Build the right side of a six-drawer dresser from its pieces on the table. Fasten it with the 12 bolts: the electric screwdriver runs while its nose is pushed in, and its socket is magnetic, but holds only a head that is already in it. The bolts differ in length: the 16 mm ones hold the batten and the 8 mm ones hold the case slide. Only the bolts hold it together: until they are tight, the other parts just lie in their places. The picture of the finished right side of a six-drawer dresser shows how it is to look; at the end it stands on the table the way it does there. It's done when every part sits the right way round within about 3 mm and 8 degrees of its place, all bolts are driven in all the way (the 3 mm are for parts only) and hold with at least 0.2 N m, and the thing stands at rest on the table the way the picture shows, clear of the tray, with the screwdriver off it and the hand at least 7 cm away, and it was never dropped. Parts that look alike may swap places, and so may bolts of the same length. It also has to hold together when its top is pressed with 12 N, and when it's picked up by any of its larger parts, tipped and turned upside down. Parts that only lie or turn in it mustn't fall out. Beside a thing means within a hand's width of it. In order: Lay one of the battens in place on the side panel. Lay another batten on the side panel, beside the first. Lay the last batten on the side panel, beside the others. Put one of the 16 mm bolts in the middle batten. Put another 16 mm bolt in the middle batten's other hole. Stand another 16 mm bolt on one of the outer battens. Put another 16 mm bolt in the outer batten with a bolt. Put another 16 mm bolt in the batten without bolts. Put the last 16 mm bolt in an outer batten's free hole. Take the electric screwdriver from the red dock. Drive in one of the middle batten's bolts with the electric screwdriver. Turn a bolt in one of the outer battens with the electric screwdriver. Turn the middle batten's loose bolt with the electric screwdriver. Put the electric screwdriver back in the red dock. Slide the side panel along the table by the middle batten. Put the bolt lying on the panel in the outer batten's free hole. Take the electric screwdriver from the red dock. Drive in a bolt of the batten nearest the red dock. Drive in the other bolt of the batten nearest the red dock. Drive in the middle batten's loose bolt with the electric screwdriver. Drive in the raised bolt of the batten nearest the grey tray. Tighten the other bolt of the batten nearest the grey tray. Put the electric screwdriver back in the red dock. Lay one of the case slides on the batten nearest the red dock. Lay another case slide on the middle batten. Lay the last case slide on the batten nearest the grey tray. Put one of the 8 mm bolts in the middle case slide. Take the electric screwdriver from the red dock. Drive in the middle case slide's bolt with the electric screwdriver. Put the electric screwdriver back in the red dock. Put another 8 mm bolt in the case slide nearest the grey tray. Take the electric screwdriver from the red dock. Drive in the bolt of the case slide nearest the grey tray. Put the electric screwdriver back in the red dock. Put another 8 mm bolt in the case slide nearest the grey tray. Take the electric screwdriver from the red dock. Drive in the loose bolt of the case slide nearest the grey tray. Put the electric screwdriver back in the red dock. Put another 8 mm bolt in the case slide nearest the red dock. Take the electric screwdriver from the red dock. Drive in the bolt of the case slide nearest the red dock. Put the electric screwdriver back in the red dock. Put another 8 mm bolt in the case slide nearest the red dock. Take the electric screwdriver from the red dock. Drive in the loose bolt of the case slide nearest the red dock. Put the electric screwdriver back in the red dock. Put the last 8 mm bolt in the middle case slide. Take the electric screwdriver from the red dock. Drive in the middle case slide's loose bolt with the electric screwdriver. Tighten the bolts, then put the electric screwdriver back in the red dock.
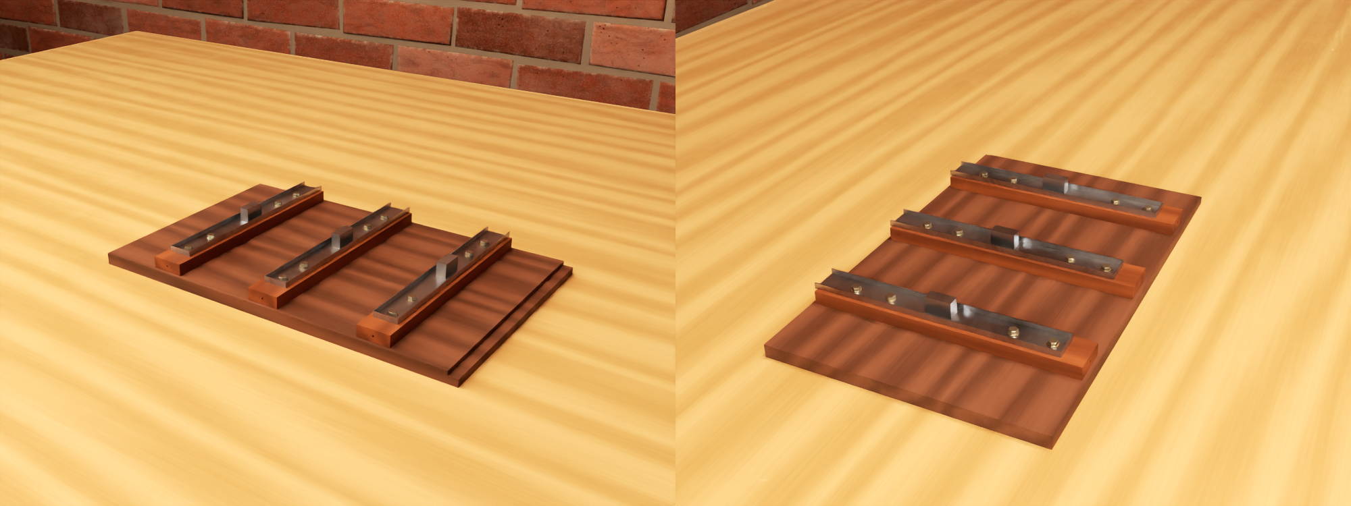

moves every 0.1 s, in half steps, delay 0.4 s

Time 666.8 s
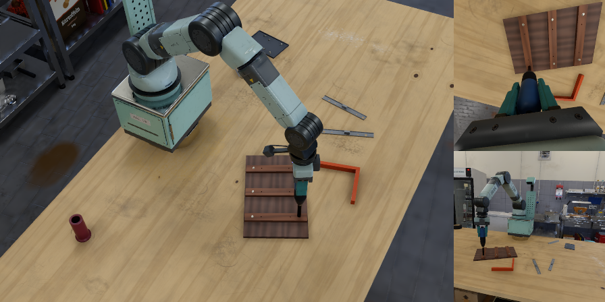C550 R532824487500600500500500600036e480716527

R500508500
hold
hold
R500508500
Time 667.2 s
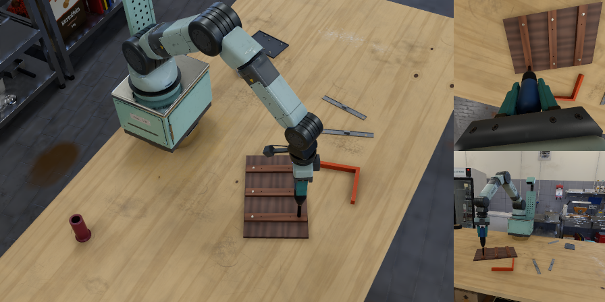C550 R532824487500600500500500600036e480716527

hold
hold
R500508500
hold
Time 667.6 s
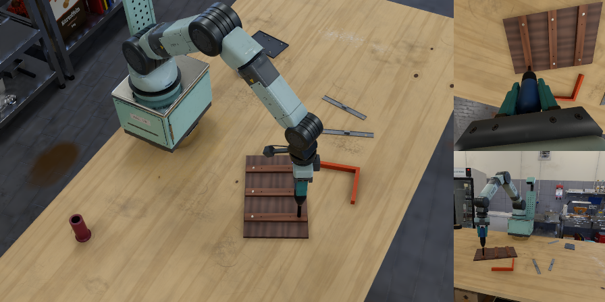C550 R532824487500600500500500600036e480716527

hold
R500508500
hold
hold
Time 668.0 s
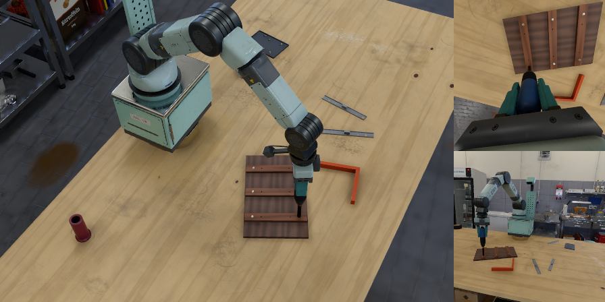C550 R532824487500600500500500600036e481716527

R500508500
hold
hold
R500508500
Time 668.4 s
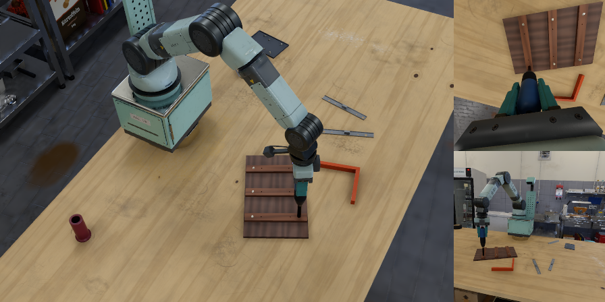C550 R532824487500600500500500600036e481716527

hold
R500510500
hold
R500508500
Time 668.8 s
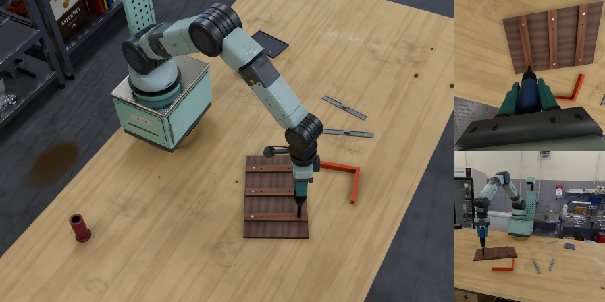C550 R532824487500600500500500600036e481716527

hold
hold
R500508500
hold
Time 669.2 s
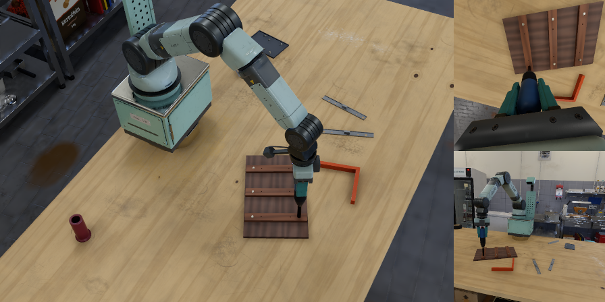C550 R532825487500600500500500600036e481717527

hold
R500508500
hold
hold
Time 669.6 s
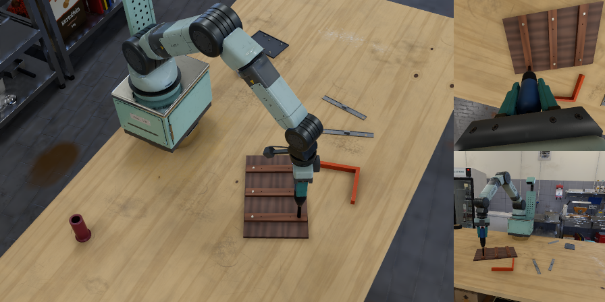C550 R532825487500600500500500600036e481717527

R500508500
hold
R500510500
R500508500
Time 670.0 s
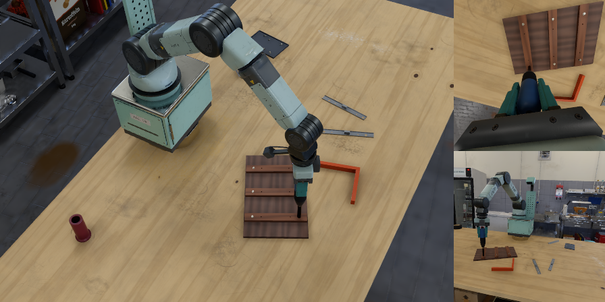C550 R532825487500600500500500600036e481717527

hold
hold
R500508500
hold
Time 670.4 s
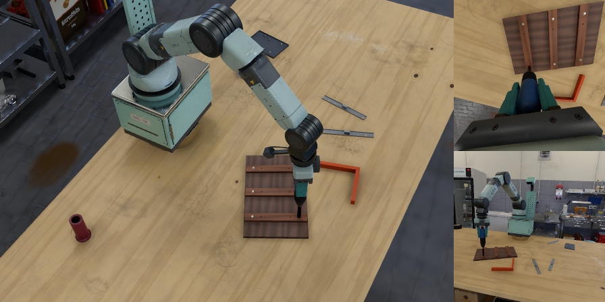C550 R532825487500600500500500600036e481717527

hold
R500508500
hold
hold
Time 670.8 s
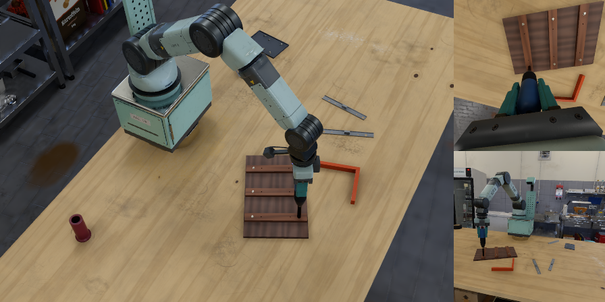C550 R532825487500600500500500600036e481717527

hold
hold
hold
R500510500
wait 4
Re493504490
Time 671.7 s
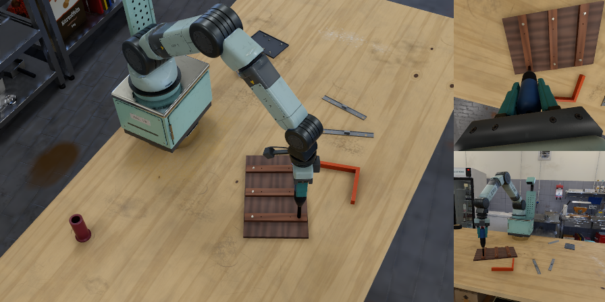C550 R532825487500600500500500600036e481717527

hold
hold
hold
hold
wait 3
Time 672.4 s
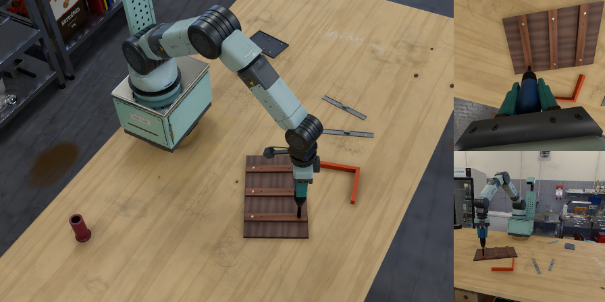C550 R532825487500600500500500600036e480717525

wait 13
R500508500
R500506504497500499500
R500502509493500499500
R500502520484500499500
R503504530476500500500
R504506538471500500500
R502508539471500500500
R500510538471500500500
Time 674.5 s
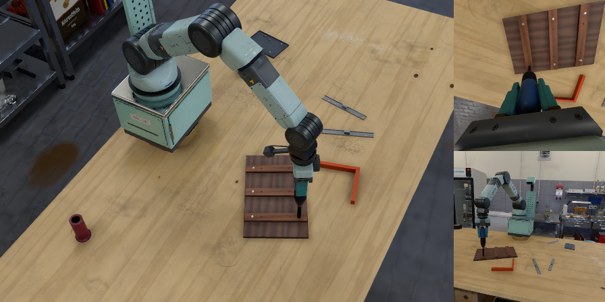C550 R532825488500600498500502600036e480716527

R501512537473500499500
R501514530476500500500
R501510526482500499500
R500500515491498500500
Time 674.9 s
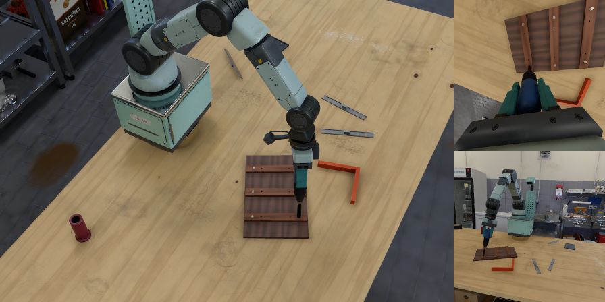C550 R533825495499598479500521598036e486711541

R499492507497500499500
R500482500502500499500
R500472496504500498500
R501466493508500498500
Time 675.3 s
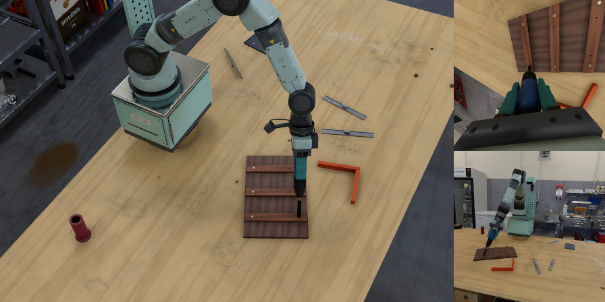C550 R533827501498592461500539592036e494711559

R501468497515500500500
R504474514529500500500
R509480533541500499500
R512480541543500498500
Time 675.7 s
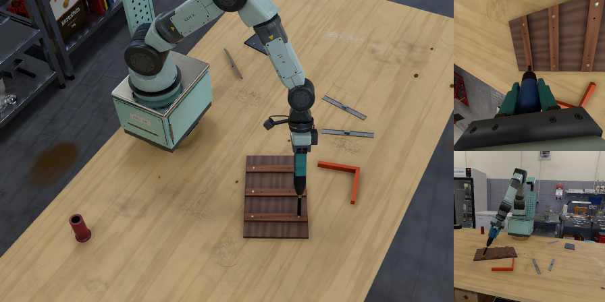C550 R533824502499592461500539592036e492709559

R510484537539500498500
R507498525528500498500
R503510512515500500500
hold
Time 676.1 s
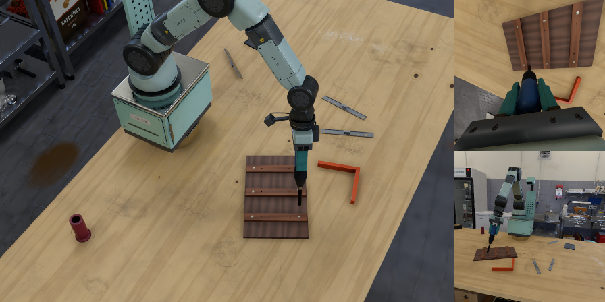C550 R534819505499598479500521598036e484705548

R501502502
hold
hold
hold
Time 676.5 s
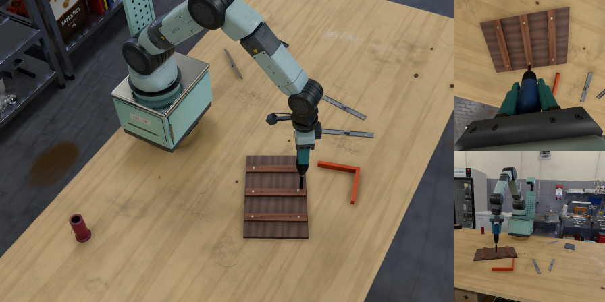C550 R535818510501600499500501600036e480707540

hold
hold
hold
hold
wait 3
